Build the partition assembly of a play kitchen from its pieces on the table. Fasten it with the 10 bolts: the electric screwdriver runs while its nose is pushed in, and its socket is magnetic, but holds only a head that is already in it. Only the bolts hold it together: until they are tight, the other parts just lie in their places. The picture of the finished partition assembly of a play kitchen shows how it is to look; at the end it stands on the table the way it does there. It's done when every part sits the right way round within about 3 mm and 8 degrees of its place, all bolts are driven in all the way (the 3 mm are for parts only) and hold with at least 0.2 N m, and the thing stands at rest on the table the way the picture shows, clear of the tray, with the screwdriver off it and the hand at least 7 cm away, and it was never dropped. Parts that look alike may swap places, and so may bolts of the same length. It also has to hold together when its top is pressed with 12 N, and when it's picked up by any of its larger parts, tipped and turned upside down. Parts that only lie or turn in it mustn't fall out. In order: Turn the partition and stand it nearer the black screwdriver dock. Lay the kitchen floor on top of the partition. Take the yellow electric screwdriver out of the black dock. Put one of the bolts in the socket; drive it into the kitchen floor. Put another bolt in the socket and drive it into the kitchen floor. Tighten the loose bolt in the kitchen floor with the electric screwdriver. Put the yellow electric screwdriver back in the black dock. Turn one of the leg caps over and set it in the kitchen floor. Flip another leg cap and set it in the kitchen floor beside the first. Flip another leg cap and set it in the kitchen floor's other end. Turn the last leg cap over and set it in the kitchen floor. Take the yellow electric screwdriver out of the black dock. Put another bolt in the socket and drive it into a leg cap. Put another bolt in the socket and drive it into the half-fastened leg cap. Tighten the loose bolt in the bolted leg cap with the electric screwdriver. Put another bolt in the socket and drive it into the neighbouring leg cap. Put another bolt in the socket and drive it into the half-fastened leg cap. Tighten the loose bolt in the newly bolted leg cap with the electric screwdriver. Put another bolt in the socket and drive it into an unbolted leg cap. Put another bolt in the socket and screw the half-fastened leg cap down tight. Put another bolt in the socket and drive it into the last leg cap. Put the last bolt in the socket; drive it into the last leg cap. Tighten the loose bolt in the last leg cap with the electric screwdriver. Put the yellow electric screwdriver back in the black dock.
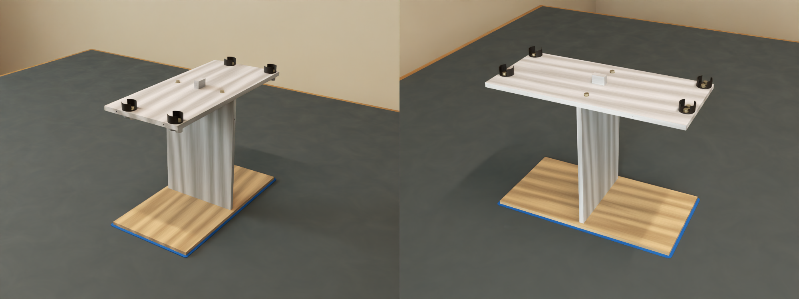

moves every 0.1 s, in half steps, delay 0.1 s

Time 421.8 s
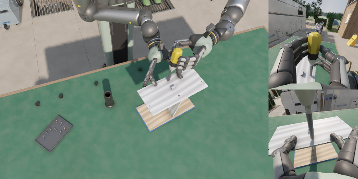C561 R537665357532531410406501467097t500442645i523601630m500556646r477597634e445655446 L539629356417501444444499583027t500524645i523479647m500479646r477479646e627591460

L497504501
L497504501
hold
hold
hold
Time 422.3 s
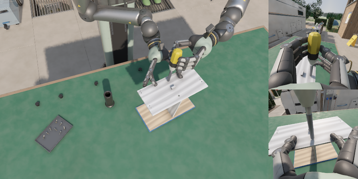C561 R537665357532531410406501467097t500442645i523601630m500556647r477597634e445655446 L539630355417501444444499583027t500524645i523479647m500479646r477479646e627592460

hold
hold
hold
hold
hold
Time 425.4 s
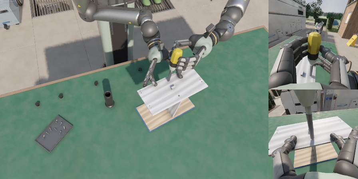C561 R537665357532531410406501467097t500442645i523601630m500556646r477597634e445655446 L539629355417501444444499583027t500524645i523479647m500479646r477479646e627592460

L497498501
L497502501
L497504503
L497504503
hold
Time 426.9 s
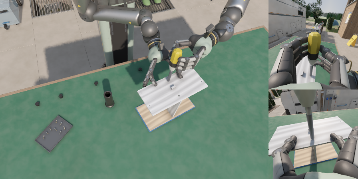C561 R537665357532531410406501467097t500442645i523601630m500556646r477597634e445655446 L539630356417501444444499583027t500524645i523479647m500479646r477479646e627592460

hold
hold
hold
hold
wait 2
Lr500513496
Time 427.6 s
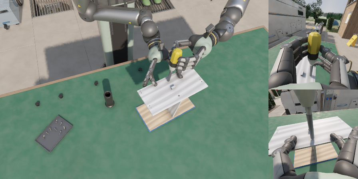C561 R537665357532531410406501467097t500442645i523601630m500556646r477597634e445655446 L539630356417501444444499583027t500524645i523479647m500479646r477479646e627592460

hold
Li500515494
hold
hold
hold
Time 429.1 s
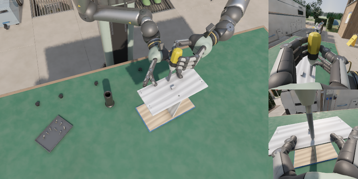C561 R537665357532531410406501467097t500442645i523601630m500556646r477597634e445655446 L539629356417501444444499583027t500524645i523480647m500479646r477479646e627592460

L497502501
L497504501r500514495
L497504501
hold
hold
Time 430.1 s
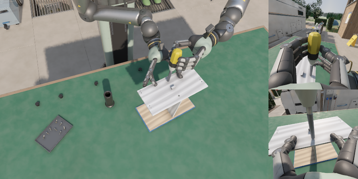C561 R537665357532531410406501467097t500442645i523601630m500556646r477597634e445655446 L539630355417501444444499583027t500524645i523479647m500479646r477479646e627592459

hold
hold
hold
hold
hold
hold
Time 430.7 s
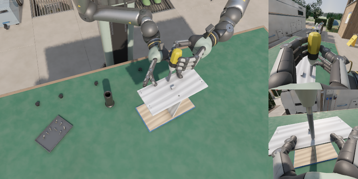C561 R537665357532531410406501467097t500442645i523601630m500556646r477597634e445655446 L539630355417501444444499583027t500524645i523479647m500479646r477479646e627592459

hold
hold
hold
hold
hold
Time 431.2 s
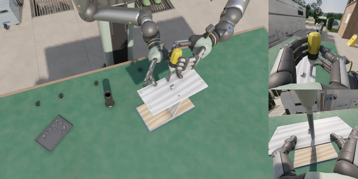C561 R537665357532531410406501467097t500442645i523601630m500556646r477597634e445655446 L539630355417501444444499583027t500524645i523479647m500479646r477479646e627592459

hold
hold
hold
hold
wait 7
L499496502
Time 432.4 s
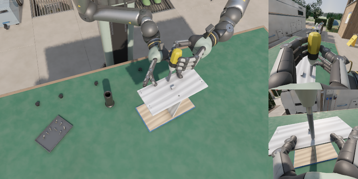C561 R537665357532531410406501467097t500442645i523601630m500556646r477597634e445655446 L539630355417501444444499583027t500524645i523479647m500479646r477479646e627592459

L499492502
hold
hold
L495498502
L497502503
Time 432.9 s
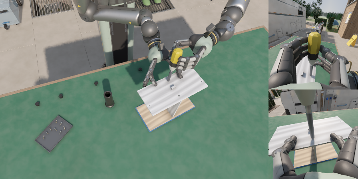C561 R537665357532531410406501467097t500442645i523601630m500557646r477597634e445655446 L539629355417501444444499583027t500524645i523480647m500479646r477479646e627591460

L497504501
L497504501
hold
hold
hold
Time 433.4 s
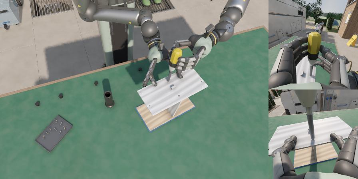C561 R537665357532531410406501467097t500442645i523601630m500557646r477597634e445655446 L539630356417501444444499583027t500524645i523479647m500479646r477479646e627592460

hold
hold
hold
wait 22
L497500501
L497494501
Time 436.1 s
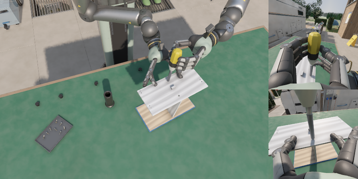C561 R537665357532531410406501467097t500442645i523601630m500557646r477597634e445655446 L539630356417501444444499583027t500524645i523479647m500479646r477479646e627592459

L497492501
hold
L497496501
L499500502
L497502501
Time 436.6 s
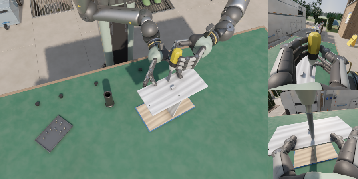C561 R537665357532531410406501467097t500442645i523601630m500557646r477597634e445655446 L539629355417501444444499583027t500524645i523480647m500479646r477479646e627591460

L497504501
L497504501
hold
hold
hold
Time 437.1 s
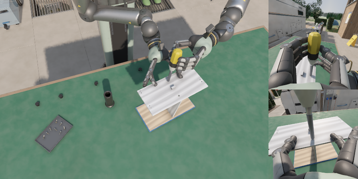C561 R537665357532531410406501467097t500442645i523601630m500557646r477597634e445655446 L539630355417501444444499583027t500524645i523479647m500479646r477479646e627592460

hold
hold
hold
hold
hold
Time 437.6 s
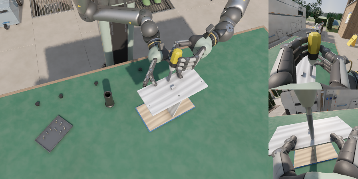C561 R537665357532531410406501467097t500442645i523601630m500557646r477597634e445655446 L539630355417501444444499583027t500524645i523479647m500479646r477479646e627592460

hold
hold
hold
hold
hold
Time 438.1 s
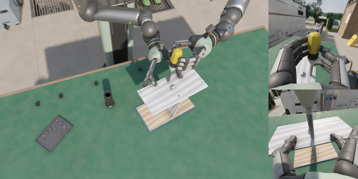C561 R537665357532531410406501467097t500442645i523601630m500557646r477597634e445655446 L539630355417501444444499583027t500524645i523479647m500479646r477479646e627592460

hold
hold
hold
hold
hold
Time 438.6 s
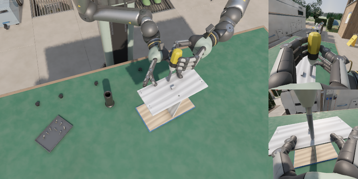C561 R537665357532531410406501467097t500442645i523601630m500557646r477597634e445655446 L539630355417501444444499583027t500524645i523479647m500479646r477479646e627592460

hold
hold
hold
hold
hold
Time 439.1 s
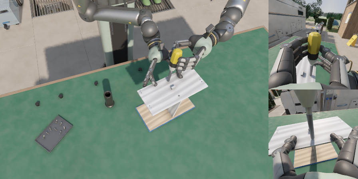C561 R537665357532531410406501467097t500442645i523601630m500557646r477597634e445655446 L539630355417501444444499583027t500524645i523479647m500479646r477479646e627592460

hold
hold
hold
hold
hold
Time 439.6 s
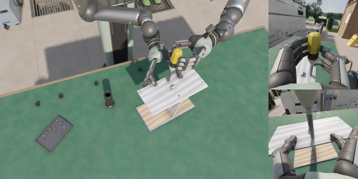C561 R537665357532531410406501467097t500442645i523601630m500557646r477597634e445655446 L539630355417501444444499583027t500524645i523479647m500479646r477479646e627592460

hold
hold
L497504501
L497506501
L497506501
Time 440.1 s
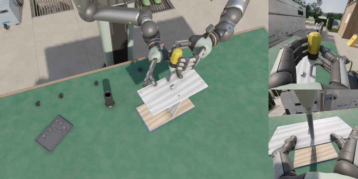C561 R537665357532531410406501467097t500442645i523601630m500557646r477597634e445655446 L539630355417501444444499583027t500524645i523479647m500479646r477479646e627592459

L497506501
hold
hold
hold
hold
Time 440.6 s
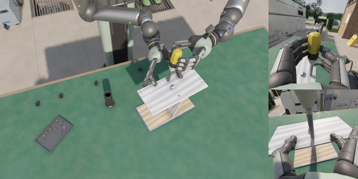C561 R537665357532531410406501467097t500442645i523601630m500557646r477597634e445655446 L539630355417501444444499583027t500524645i523479647m500479646r477479646e627592459

hold
hold
hold
hold
hold
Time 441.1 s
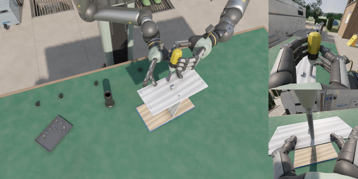C561 R537665357532531410406501467097t500442645i523601630m500557646r477597634e445655446 L539630355417501444444499583027t500524645i523479647m500479646r477479646e627592459

hold
Lt500475489
hold
hold
hold
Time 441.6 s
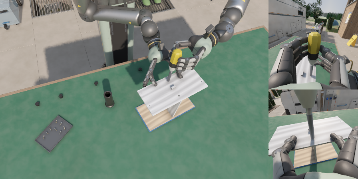C561 R537665357532531410406501467097t500442645i523601630m500557646r477597634e445655446 L539630355417501444444499583027t500524644i523479647m500479646r477479646e627592459

hold
hold
hold
hold
hold
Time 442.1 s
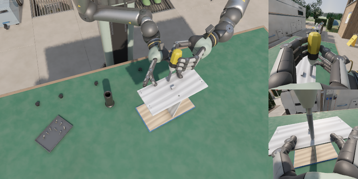C561 R537665357532531410406501467097t500442645i523601630m500557646r477597634e445655446 L539630355417501444444499583027t500524644i523479647m500479646r477479646e627592459

hold
hold
hold
hold
hold
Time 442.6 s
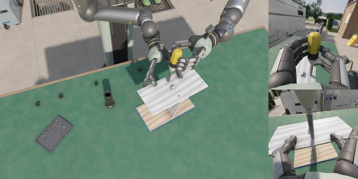C561 R537665357532531410406501467097t500442645i523601630m500557646r477597634e445655446 L539630355417501444444499583027t500524644i523479647m500479646r477479646e627592459

hold
hold
hold
hold
hold
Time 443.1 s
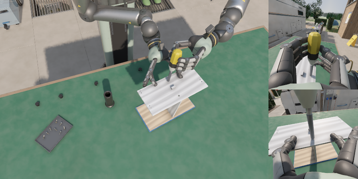C561 R537665357532531410406501467097t500442645i523601630m500557646r477597634e445655446 L539630355417501444444499583027t500524644i523479647m500479646r477479646e627592459

hold
hold
L498504504
L498502504
L497504501
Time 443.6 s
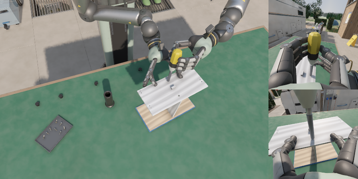C561 R537665357532531410406501467097t500442645i523601630m500557646r477597634e445655446 L539630356417501444444499583027t500524644i523479647m500479646r477479646e627592460

hold
hold
hold
hold
hold
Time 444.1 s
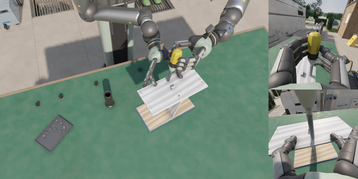C561 R537665357532531410406501467097t500442645i523601630m500557646r477597634e445655446 L539630355417501444444499583027t500524644i523479647m500479646r477479646e627592459

hold
hold
hold
hold
hold
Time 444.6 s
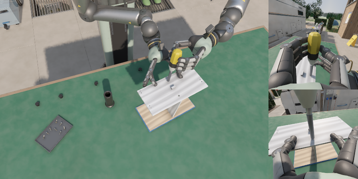C561 R537665357532531410406501467097t500442645i523601630m500557646r477597634e445655446 L539630355417501444444499583027t500524644i523479647m500479646r477479646e627592459

hold
hold
hold
hold
hold
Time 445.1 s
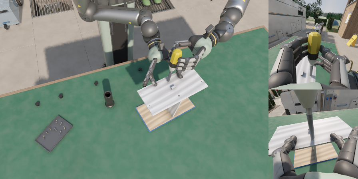C561 R537665357532531410406501467097t500442645i523601630m500557646r477597634e445655446 L539630355417501444444499583027t500524644i523479647m500479646r477479646e627592459

hold
hold
hold
hold
hold
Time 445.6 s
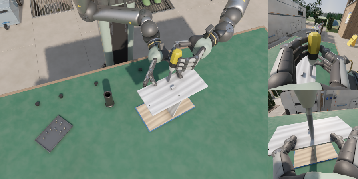C561 R537665357532531410406501467097t500442645i523601630m500557646r477597634e445655446 L539630355417501444444499583027t500524644i523479647m500479646r477479646e627592459

hold
hold
hold
hold
hold
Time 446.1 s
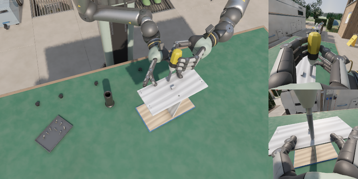C561 R537665357532531410406501467097t500442645i523601630m500557646r477597634e445655446 L539630355417501444444499583027t500524644i523479647m500479646r477479646e627592459

hold
hold
hold
hold
hold
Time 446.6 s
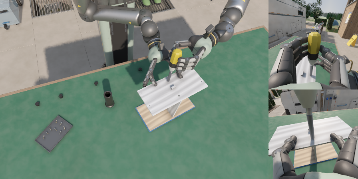C561 R537665357532531410406501467097t500442645i523601630m500557646r477597634e445655446 L539630355417501444444499583027t500524644i523479647m500479646r477479646e627592459

hold
hold
hold
hold
hold
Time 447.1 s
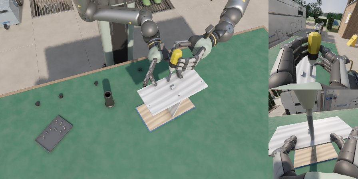C561 R537665357532531410406501467097t500442645i523601630m500557646r477597634e445655446 L539630355417501444444499583027t500524644i523479647m500479646r477479646e627592459

hold
hold
hold
hold
hold
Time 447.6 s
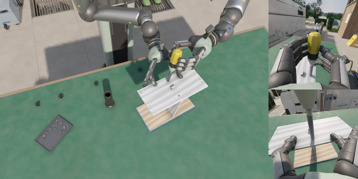C561 R537665357532531410406501467097t500442645i523601630m500557646r477597634e445655446 L539630355417501444444499583027t500524644i523479647m500479646r477479646e627592459

hold
hold
hold
hold
hold
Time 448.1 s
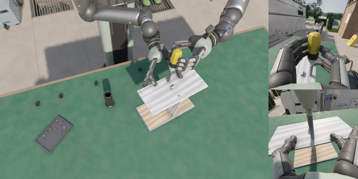C561 R537665357532531410406501467097t500442645i523601630m500557646r477597634e445655446 L539630355417501444444499583027t500524644i523479647m500479646r477479646e627592459

hold
hold
hold
hold
hold
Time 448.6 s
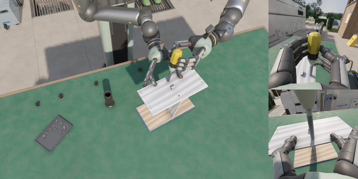C561 R537665357532531410406501467097t500442645i523601630m500557646r477597634e445655446 L539630355417501444444499583027t500524644i523479647m500479646r477479646e627592459

hold
hold
hold
hold
hold
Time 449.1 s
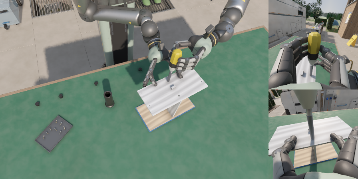C561 R537665357532531410406501467097t500442645i523601630m500557646r477597634e445655446 L539630355417501444444499583027t500524644i523479647m500479646r477479646e627592459

hold
hold
hold
hold
hold
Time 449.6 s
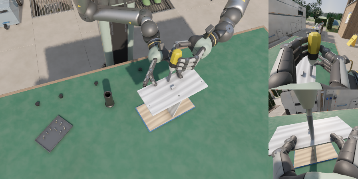C561 R537665357532531410406501467097t500442645i523601630m500557646r477597634e445655446 L539630355417501444444499583027t500524644i523479647m500479646r477479646e627592459

hold
hold
hold
hold
hold
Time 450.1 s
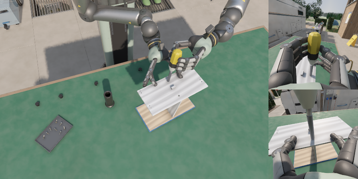C561 R537665357532531410406501467097t500442645i523601630m500557646r477597634e445655446 L539630355417501444444499583027t500524644i523479647m500479646r477479646e627592459

hold
hold
hold
hold
L497504501
